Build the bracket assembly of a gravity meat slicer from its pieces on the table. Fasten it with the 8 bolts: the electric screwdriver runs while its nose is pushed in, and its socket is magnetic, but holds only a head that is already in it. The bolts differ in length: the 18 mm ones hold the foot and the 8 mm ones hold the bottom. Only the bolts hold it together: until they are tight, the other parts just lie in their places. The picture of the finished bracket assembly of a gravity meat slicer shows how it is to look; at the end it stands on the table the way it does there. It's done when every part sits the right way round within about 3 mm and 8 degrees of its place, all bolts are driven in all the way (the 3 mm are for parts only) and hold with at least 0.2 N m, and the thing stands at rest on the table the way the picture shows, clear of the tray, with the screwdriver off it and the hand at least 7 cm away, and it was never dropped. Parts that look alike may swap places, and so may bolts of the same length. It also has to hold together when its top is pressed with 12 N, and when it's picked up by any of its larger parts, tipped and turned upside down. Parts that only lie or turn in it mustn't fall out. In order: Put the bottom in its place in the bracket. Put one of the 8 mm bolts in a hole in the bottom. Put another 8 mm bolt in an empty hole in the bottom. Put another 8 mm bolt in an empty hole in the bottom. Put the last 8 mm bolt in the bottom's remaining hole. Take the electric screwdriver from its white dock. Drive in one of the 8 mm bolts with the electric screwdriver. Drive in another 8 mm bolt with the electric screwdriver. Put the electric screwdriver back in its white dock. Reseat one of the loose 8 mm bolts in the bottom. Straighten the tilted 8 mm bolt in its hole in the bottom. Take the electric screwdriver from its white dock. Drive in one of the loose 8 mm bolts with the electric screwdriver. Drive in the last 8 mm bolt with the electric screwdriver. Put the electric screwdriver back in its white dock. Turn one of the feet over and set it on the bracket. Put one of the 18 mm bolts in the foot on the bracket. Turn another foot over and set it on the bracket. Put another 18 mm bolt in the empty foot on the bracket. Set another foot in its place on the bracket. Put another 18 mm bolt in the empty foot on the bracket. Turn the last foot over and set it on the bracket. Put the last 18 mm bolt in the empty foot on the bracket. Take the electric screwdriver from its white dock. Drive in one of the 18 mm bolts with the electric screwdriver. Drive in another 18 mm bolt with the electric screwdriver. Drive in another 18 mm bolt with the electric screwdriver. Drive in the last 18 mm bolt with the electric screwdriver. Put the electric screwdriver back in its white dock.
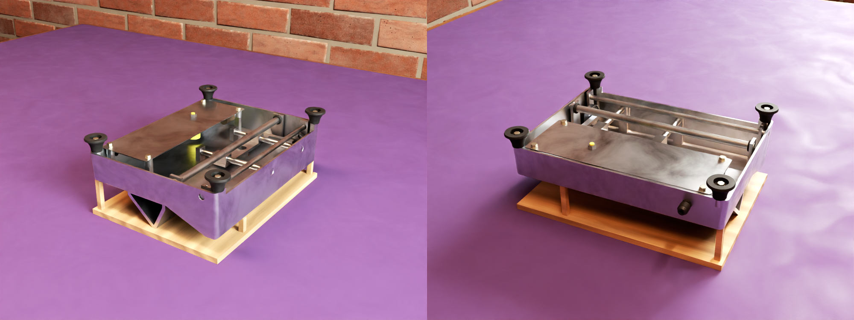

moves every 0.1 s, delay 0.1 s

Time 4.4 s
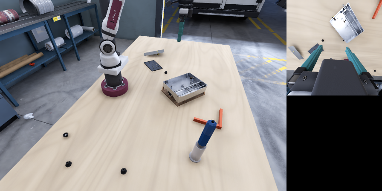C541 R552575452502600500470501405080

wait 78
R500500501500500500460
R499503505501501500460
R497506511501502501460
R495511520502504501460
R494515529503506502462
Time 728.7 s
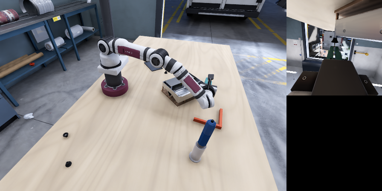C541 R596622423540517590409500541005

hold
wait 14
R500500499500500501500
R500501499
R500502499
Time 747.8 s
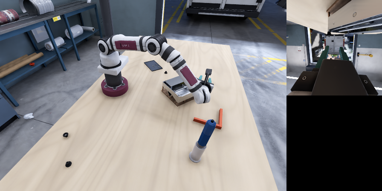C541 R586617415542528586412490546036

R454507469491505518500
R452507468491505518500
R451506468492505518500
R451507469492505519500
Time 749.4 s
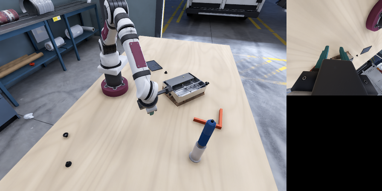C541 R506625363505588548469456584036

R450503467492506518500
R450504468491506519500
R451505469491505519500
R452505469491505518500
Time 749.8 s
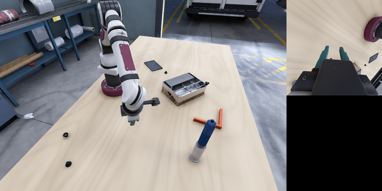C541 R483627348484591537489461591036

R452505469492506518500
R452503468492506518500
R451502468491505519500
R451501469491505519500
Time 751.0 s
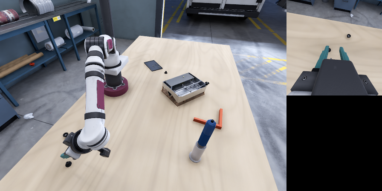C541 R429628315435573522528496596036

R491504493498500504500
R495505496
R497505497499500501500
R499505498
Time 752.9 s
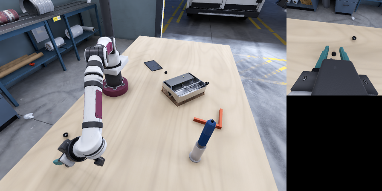C541 R425632312431569520529501596036

R499516501
R498521502500500500494
R498522502
R498520500
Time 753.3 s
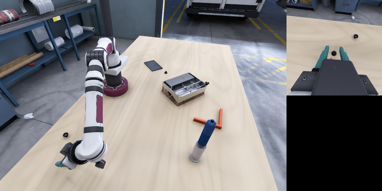C541 R424638312431569521529501596036

R500516500
R500512500
R501508500
R500506500
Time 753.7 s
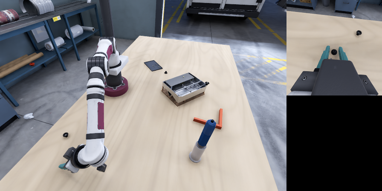C541 R424645312431569521529501596030

R500504500500500500503
R500503501
hold
R501500500500500500495
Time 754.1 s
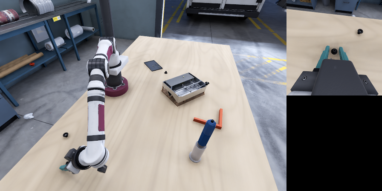C541 R424647313431569521529501596033

R501500500
R500501500
hold
hold
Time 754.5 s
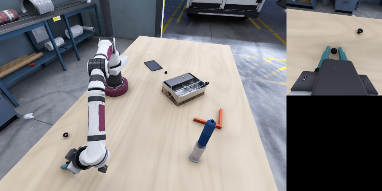C541 R424647313431569521529501596028

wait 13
R500500500500500500494
hold
hold
R500500500500500500494
hold
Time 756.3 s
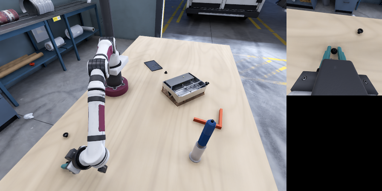C541 R424647313431569521529501596022

R500500500500499500494
hold
R500500500500500500500
R500499500
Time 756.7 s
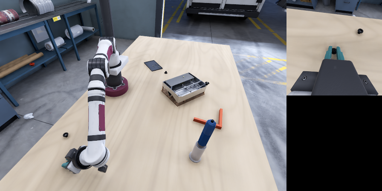C541 R424647313430569520529501596015

R501497500499500497495
R501495500499499492500
R502494501498498487500
R504493503497498484500
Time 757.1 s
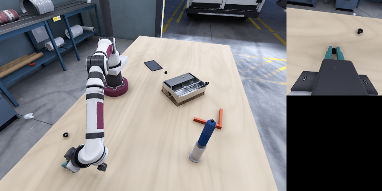C541 R424646313434572519528500596014

R507493505497498482500
R508494506497499482500
R510496507497498482500
R511497508498498482500
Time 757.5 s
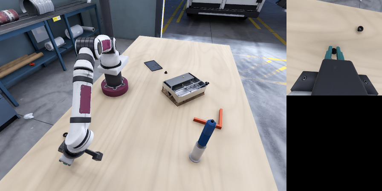C541 R427643314452587514525498597014

R513497508498498481500
R514498509498498481500
R515498510497498481500
R516499510497498482500
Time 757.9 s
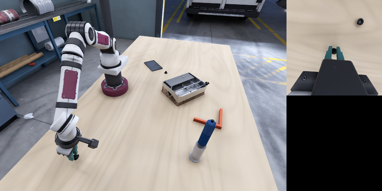C541 R432642318476597509521496598014

R516499511497498482500
R517500511498498482500
R517500511498498481500
R517501511498497481500
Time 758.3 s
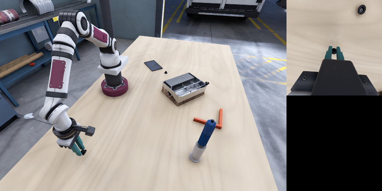C541 R440642323504600504516496599014

R517502510497497481500
R517503509497498482500
R515503508497498482500
R513503508497498482500
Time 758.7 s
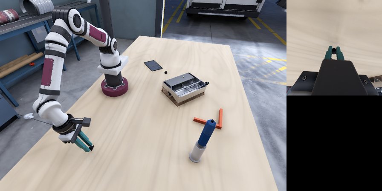C541 R446643326527596500512497599014

R511503507497497481500
R510504506497497481500
R508506505497498482500
R507507504497498483500
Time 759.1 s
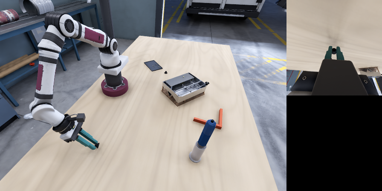C541 R451644329551586498508498600014

R504507502498498486500
R502506502498499489500
R500505501498499493500
R499504501499500495500
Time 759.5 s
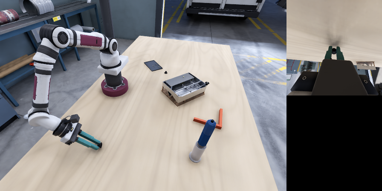C541 R453647331569573496505500600014

R499503500
hold
hold
hold
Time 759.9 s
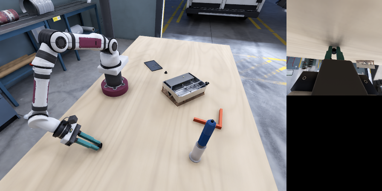C541 R453648331571570496505501600014

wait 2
R500501500
hold
R500502500
hold
R500501500
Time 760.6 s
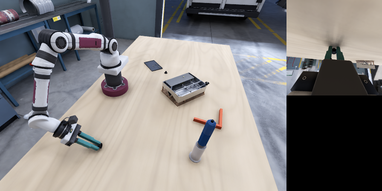C541 R453649331571570496505501600014

R500501500
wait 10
R500501500500500500521
hold
hold
hold
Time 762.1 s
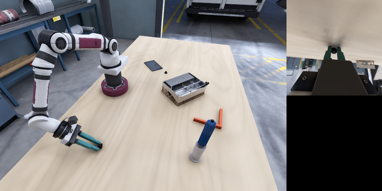C541 R453649330571570496505500600025

hold
R500500501
hold
R500499500
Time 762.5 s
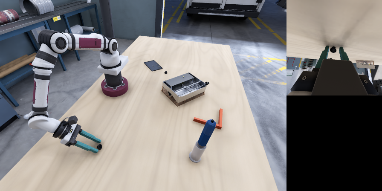C541 R453649331571570496505500600035

hold
hold
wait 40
R500500500500500501503
R500499500500500504500
